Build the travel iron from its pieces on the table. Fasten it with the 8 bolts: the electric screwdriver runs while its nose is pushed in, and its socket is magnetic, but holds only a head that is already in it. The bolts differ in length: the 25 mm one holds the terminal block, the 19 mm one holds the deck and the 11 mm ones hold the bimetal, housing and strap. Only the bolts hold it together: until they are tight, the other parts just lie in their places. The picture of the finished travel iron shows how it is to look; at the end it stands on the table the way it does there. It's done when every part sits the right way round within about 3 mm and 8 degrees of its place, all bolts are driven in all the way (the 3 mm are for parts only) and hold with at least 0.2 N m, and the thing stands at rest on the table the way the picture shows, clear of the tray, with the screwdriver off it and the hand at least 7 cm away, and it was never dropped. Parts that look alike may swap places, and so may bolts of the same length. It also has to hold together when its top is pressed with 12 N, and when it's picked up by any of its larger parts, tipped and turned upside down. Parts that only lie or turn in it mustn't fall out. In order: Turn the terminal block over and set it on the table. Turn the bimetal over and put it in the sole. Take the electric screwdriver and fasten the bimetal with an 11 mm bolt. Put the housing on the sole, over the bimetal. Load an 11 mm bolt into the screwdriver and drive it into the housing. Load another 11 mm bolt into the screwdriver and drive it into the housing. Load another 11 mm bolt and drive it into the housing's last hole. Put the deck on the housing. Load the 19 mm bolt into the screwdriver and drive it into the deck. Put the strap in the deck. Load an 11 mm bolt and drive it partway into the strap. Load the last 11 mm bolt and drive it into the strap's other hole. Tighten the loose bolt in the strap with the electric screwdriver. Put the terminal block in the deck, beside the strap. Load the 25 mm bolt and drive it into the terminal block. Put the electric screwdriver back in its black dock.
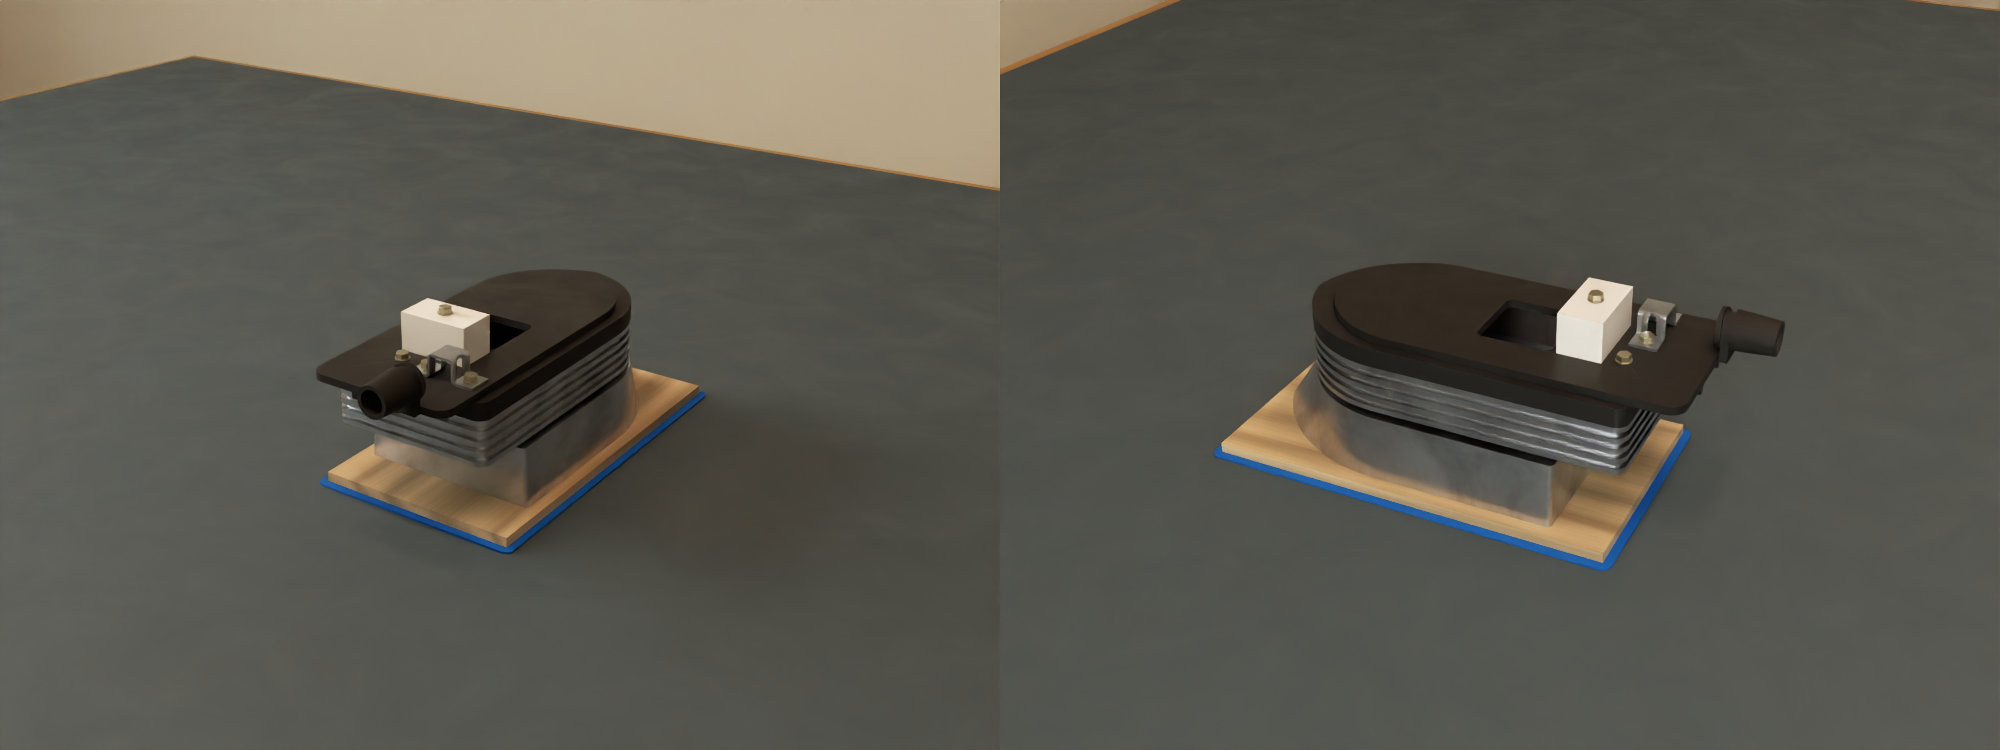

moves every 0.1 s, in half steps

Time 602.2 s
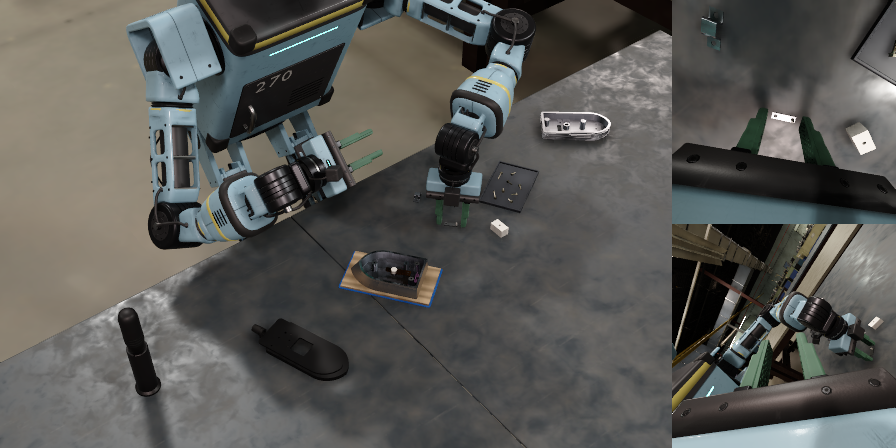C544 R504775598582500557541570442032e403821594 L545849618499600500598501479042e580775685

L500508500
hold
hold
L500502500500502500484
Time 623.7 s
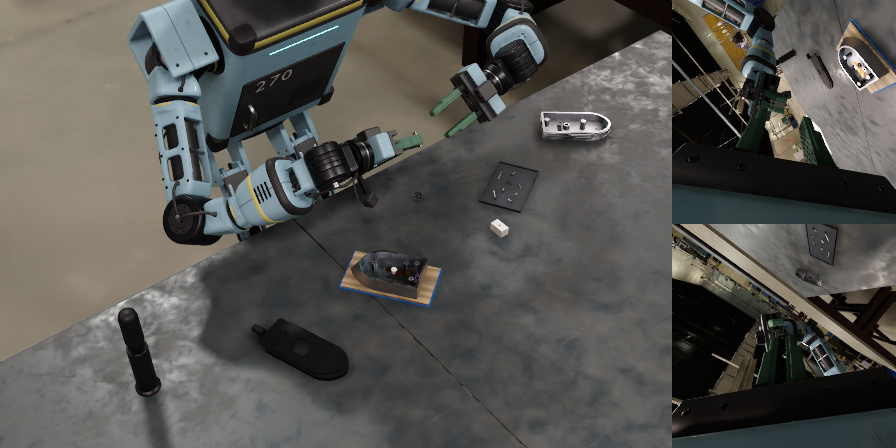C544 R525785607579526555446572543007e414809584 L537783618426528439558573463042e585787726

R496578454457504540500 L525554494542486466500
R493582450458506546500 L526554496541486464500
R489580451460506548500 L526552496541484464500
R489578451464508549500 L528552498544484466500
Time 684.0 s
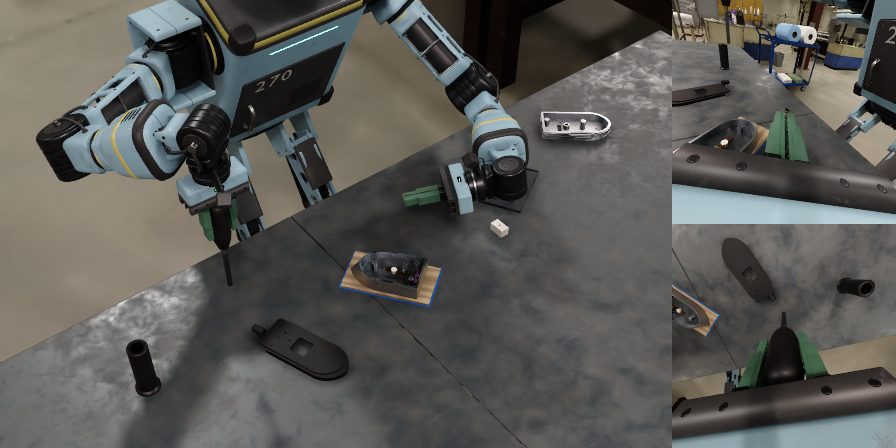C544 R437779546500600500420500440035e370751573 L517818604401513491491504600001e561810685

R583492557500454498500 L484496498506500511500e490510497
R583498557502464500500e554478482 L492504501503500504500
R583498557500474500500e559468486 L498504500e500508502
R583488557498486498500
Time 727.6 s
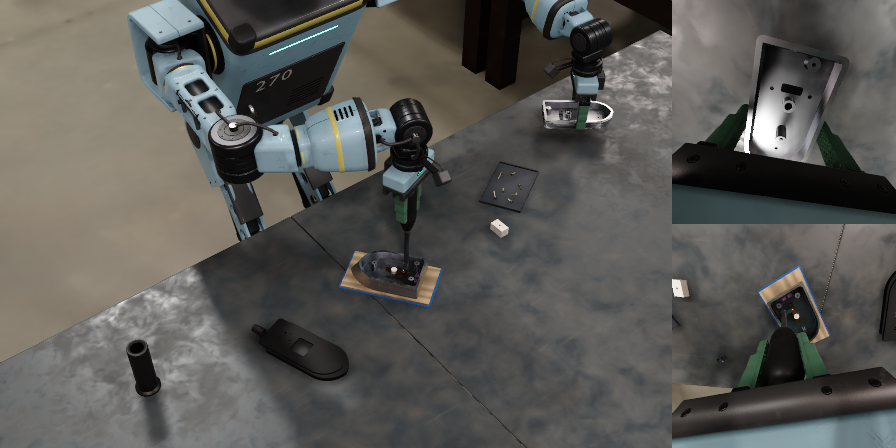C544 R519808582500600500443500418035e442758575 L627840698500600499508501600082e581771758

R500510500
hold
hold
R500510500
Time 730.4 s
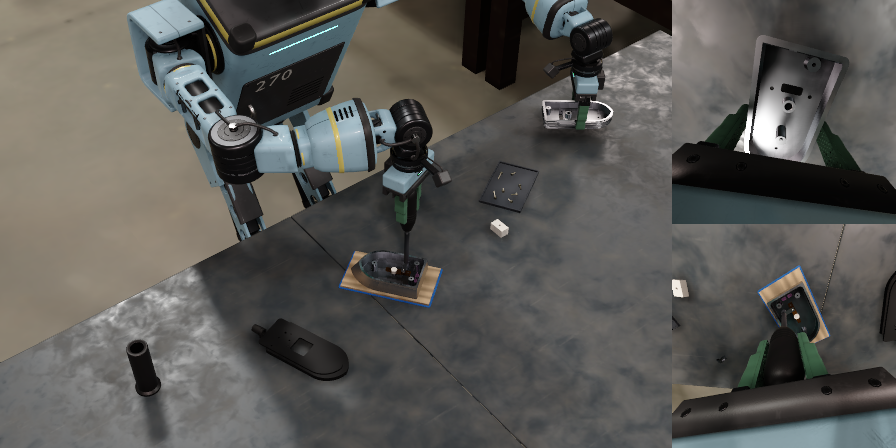C544 R519808582500600500443500418035e442758575 L627840698500600499508501600082e581771758

hold
hold
hold
hold
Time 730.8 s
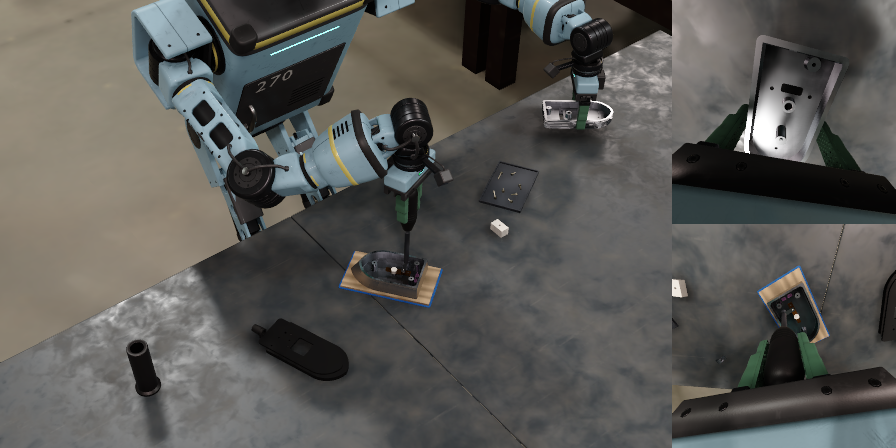C544 R519808583499600499444499417035e448783583 L628841698500600499508501600082e579781758

hold
R500510500
hold
hold
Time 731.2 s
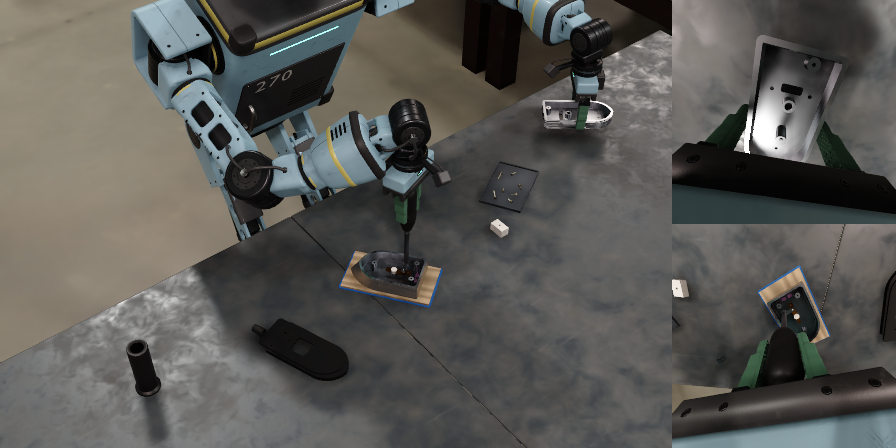C544 R519808582500600500443500418035e448783583 L627841698500600499508501600082e579781758

hold
hold
hold
hold
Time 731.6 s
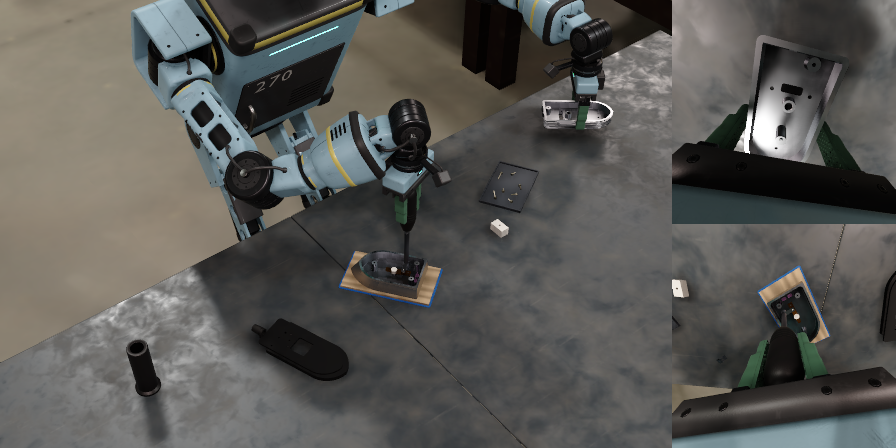C544 R519808582500600500443500418035e448783583 L627841698500600499508501600082e579781758

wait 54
R500508500 L500496500
R500504500e495496497 L500494500
R500496500e495486491 L502488500
R498488500e494476487 L502478500
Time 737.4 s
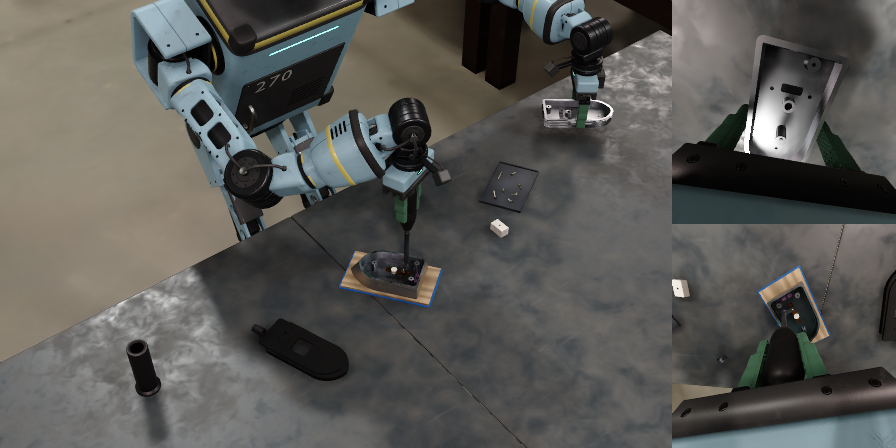C544 R519807582500600500443500418035e447781582 L628839698500600499508501600082e579780758

R494476497500502500500e490468483 L498472498500502500500
R481462491e481460478 L493468495500506500500
R463458483500502502500e466458472 L482472484500514500500
R448464473500504500500e447458465 L467478468500524500500
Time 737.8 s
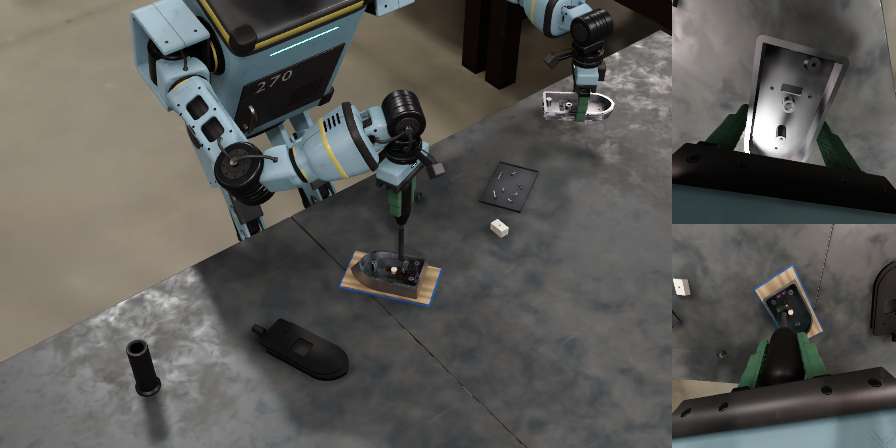C544 R514801581500600500442500418035e443774577 L626833696500600499513501599082e579778758

R435468465500504500500e430454461 L453486452500538500500
R428472462502504500500e420448463 L443492439500550500500
R426474460502504500500e417442467 L434496432500556500500
R426476462500504500500e416440473 L432500431500558500500
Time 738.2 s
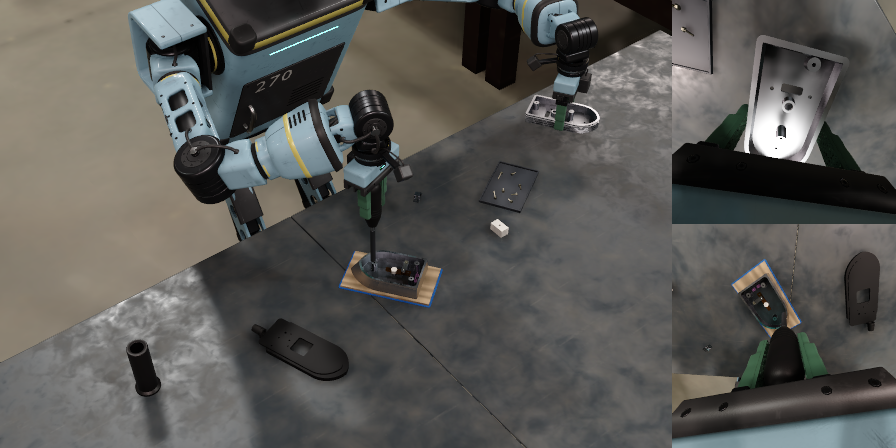C544 R499795572500600500440500420035e426763569 L614831683500600499547500588082e580783753

R426474462500504500500e417438483 L432500429500558500500
R426472462500504500500e420448491 L432498429500558502500
R426472462500504500500 L432496429500558502500
R424480464500506502500 L428504429500558502500e508520444
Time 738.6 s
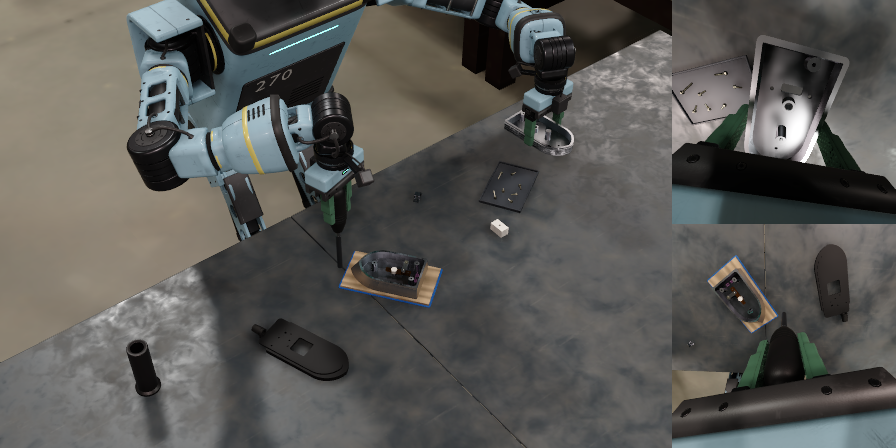C544 R483790564500600500437500422035e408753566 L599831667500600500581500559082e581791741

R426474462500506500500e434490501 L429500427498558500500
R428476462500504500500 L430498429498558500500e508504438
R432476463500504500500e439476509 L430496429500558500500
R437480468 L431498427500558500500e506500426
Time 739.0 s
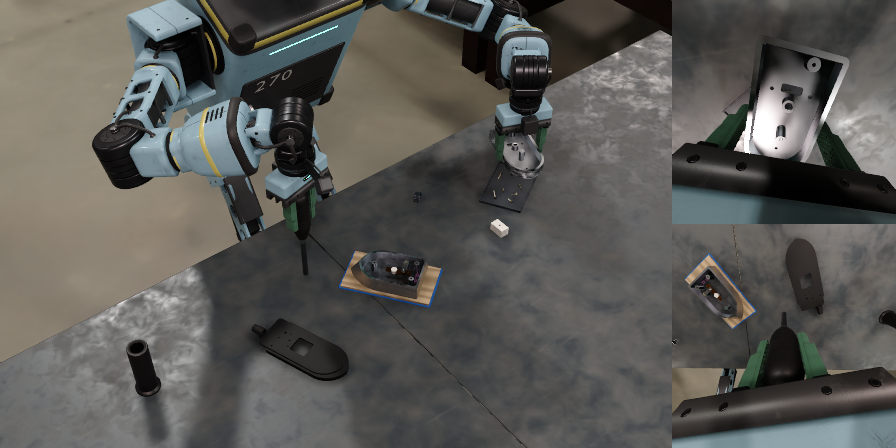C544 R467785555500600500434500425035e393750567 L583831651500600500599500517082e582792727

R450482473500502500500e459486508 L431498425498558500500e505498423
R465492483 L430500429500558502500e501494423
R483488490500502500500 L432494429500558500500
L432498431500558500500
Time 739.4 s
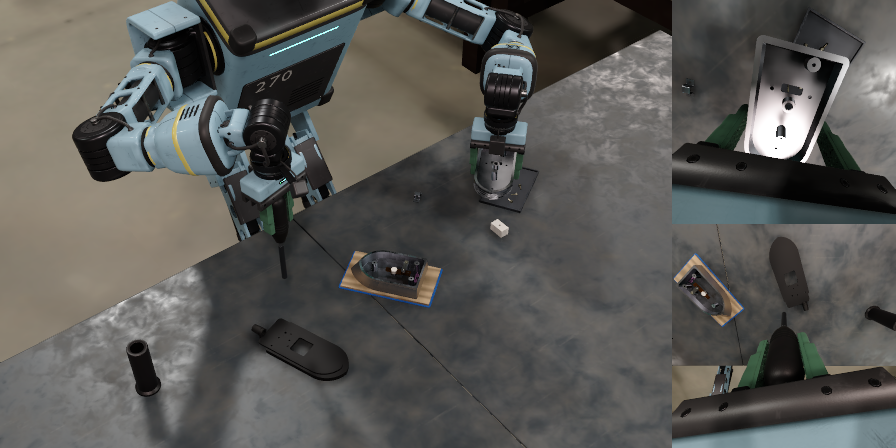C544 R459782551500600501433500426035e387748568 L568831635500600500596500472082e582791709

R498500498 L430500429498558500500e485492417
L431498427498558500500e485476419
L432496429500558500500
L430496429500558500500
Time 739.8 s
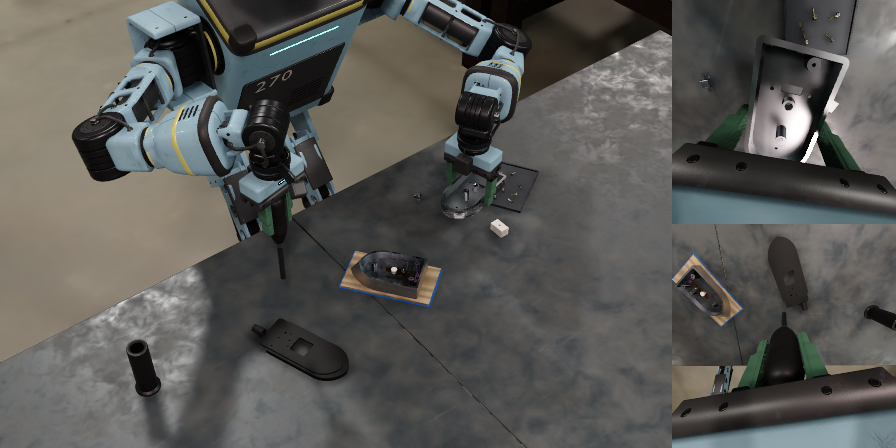C544 R459782551500600501433500426035e386748568 L552831619499600500573500432082e578789690

L430498431500558500500
L432496429498558500500
L432496429498558500500
L430498429498558500500
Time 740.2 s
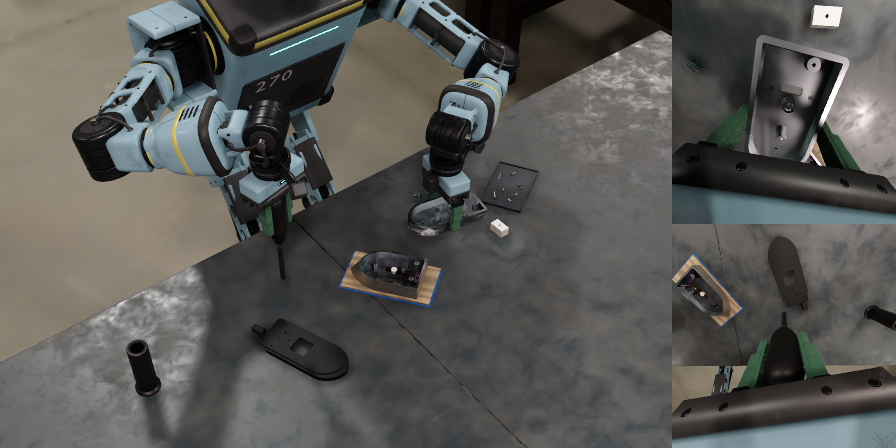C544 R459783551500600501433500426035e386748568 L537831603499600500536500407082e568787673

L432498429498558500500
L432498429500558500500
L434500432500556500500
L439504438498552500500e436476444
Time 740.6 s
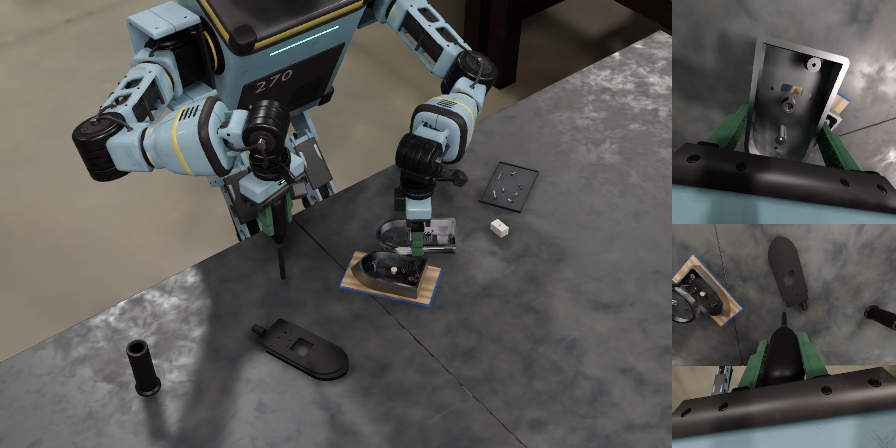C544 R459783551500600501433500426035e386748568 L522831587499600501492501400082e553783657

L451510450498542500500
L467516464498528500500
L483518478498516500500
L493518493
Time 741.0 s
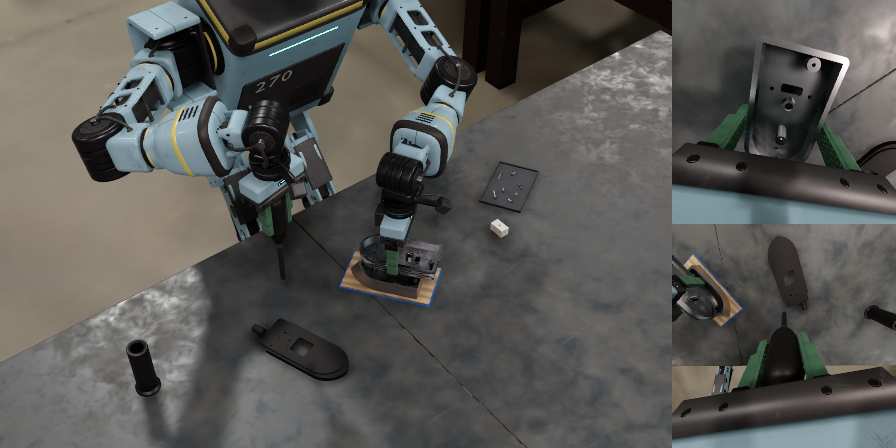C544 R458783551500600501433500426035e386748568 L514834578499600500469500405082e543781650

L498512498500502500500
hold
hold
hold
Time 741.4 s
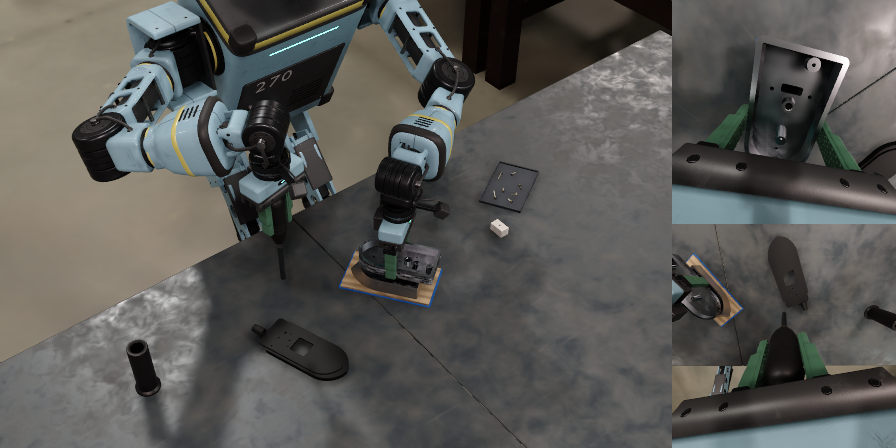C544 R459783551500600501433500426035e386748568 L513836578499600500468500405082e542781650

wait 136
L500500502
L500502502
L500506502
L500508500
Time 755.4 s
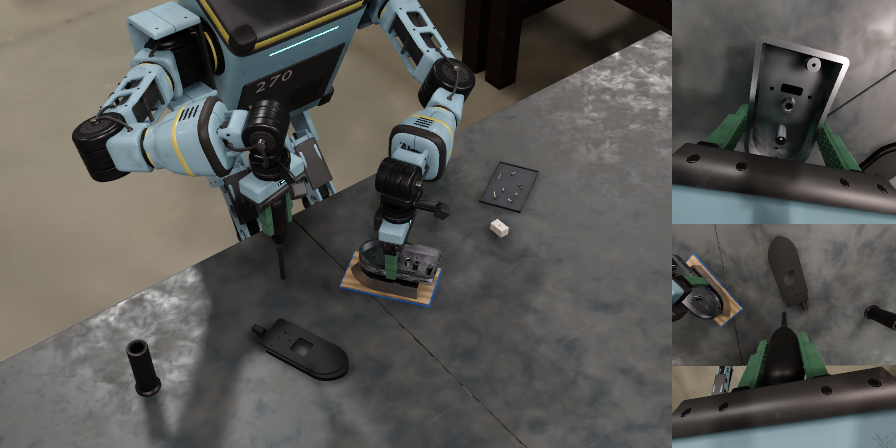C544 R459783551500600501433500426035e386748568 L513837578499600500468500405082e542782650

L500510500
L500510500
L500510500
L500506500
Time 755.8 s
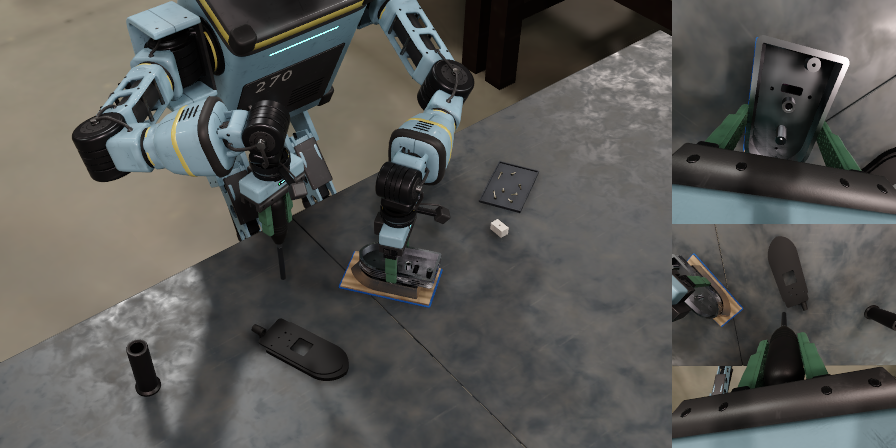C544 R459783551500600501433500426035e386748568 L514839578499600500468500405082e542783650

L500502500
L500502500
hold
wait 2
Le495524505
